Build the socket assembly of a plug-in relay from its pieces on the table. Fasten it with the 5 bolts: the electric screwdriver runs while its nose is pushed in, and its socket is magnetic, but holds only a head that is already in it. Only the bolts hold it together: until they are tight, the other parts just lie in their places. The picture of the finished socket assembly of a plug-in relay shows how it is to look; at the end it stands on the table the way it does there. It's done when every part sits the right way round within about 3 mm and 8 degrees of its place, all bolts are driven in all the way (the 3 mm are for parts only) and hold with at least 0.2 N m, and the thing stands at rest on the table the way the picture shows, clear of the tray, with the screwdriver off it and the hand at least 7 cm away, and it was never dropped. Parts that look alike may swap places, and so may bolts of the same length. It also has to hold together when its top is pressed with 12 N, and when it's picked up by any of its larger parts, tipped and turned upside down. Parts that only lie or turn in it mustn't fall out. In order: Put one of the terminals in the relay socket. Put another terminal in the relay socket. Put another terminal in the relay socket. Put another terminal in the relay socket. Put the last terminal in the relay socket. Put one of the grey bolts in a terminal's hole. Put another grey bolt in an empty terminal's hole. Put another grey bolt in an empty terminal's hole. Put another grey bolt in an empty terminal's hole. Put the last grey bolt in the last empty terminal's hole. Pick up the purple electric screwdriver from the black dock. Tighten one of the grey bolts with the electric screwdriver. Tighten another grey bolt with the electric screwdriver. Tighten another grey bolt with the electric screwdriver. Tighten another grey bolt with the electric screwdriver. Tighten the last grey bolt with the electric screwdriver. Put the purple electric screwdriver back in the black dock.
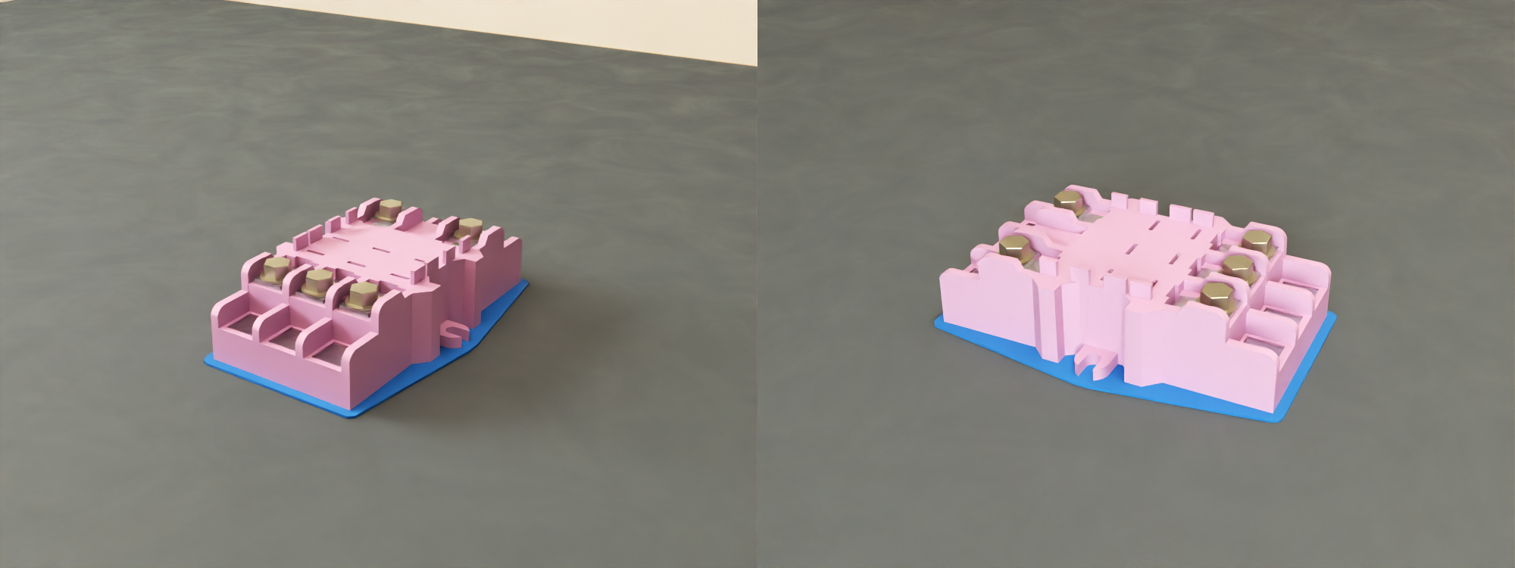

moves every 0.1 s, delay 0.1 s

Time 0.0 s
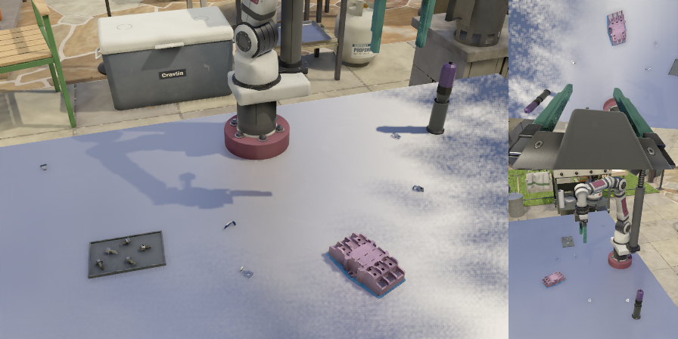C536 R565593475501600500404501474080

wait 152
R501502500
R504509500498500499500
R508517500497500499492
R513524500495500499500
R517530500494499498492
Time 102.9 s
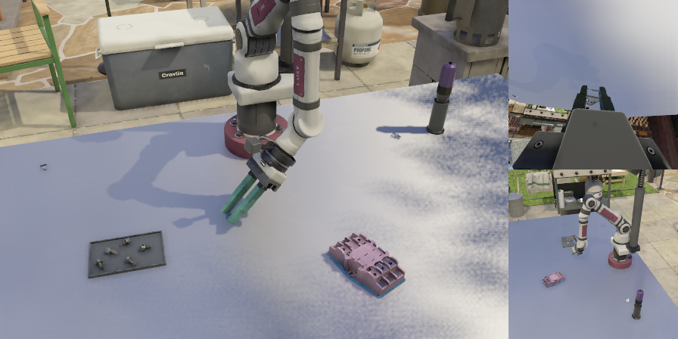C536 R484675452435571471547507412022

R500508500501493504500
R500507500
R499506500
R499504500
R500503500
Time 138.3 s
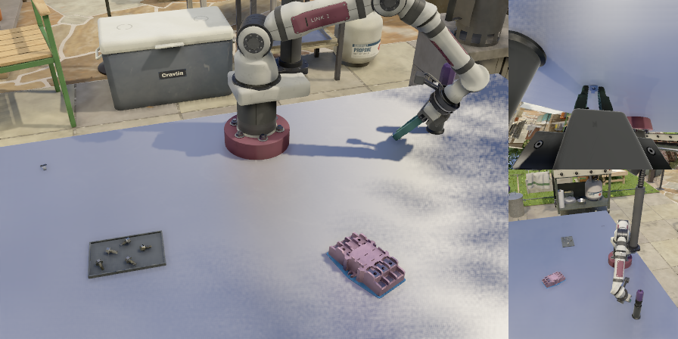C536 R592681539451580534444501417018

R500500500500500500497
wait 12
R500499500
R500496500
R500493499
R500489496499503500500
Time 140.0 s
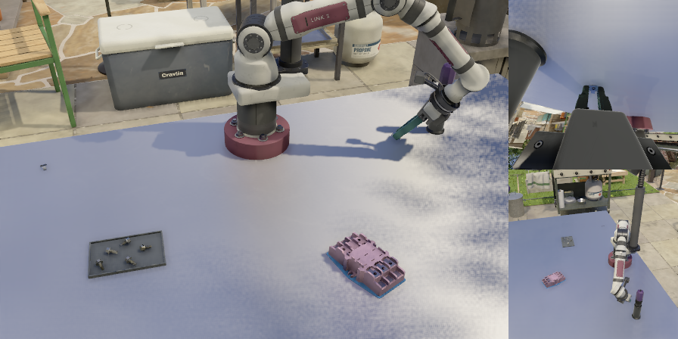C536 R592681539451580534444501417016

R499485492497506501500
R496485487494510502500
R493488481492514502500
R492490475490519503500
R492491471489523504500
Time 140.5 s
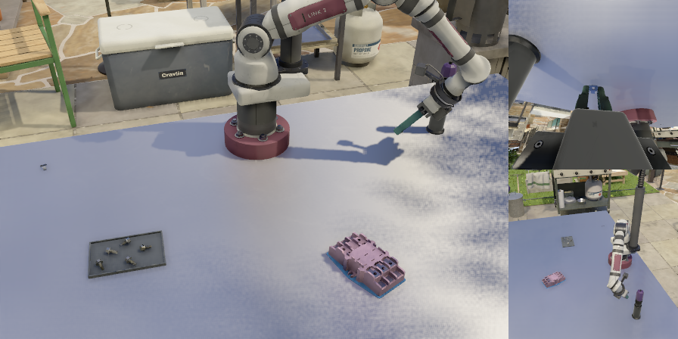C536 R591674534455582535433495426016

R490491466487526504500
R488490463486529504500
R486490457484533505500
R485491451484537506500
R484491447484540507500
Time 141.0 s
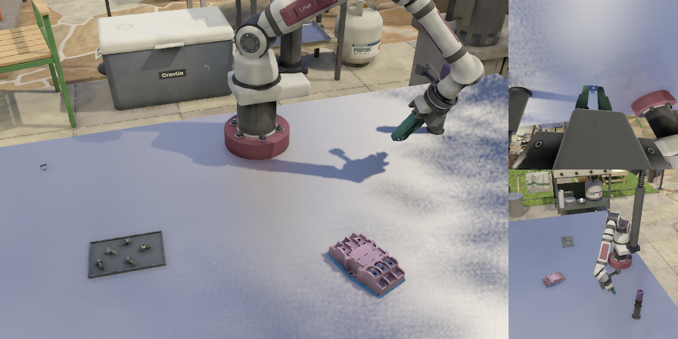C536 R586670516467588535408478469016

R484491446483542507500
R481492444483544507500
R478494442484546507500
R474495442484548507500
R471495442485548507500
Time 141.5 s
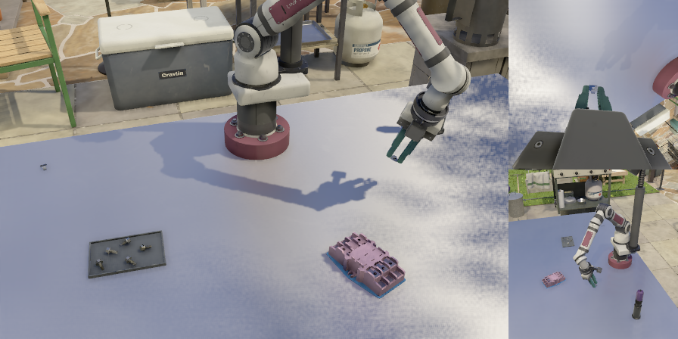C536 R577665488482594529417470547016

R470496443485548506500
R470497445486548505500
R471500449487547505500
R473503451489546504500
R474504454490543503500
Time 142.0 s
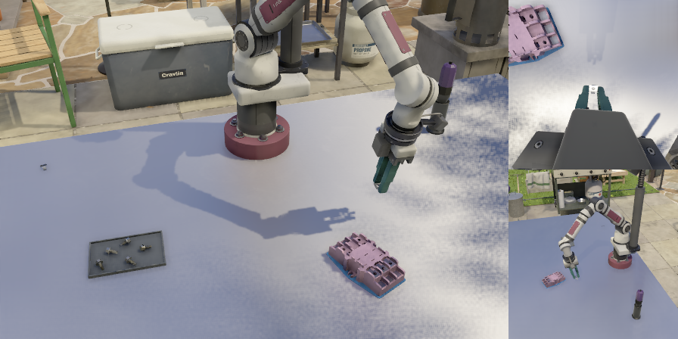C536 R562664460493598517486482597016

R475503456490540503500
R477502460491537502500
R480502464492533501500
R481503469494529501500
R481504474495526501500
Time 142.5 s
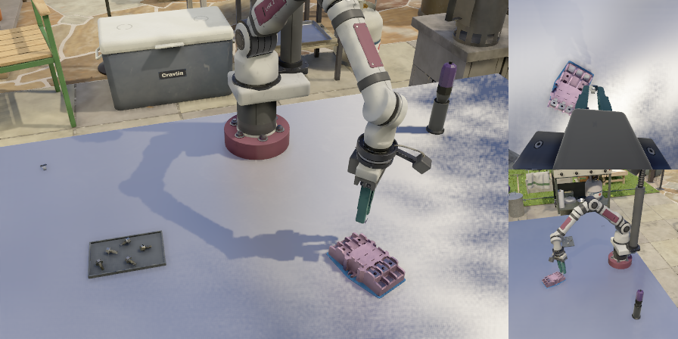C536 R550665438498600505552496585016

R483505478495522501500
R486507482495518500500
R491509488497512500500
R496509494498507500500
R499508497
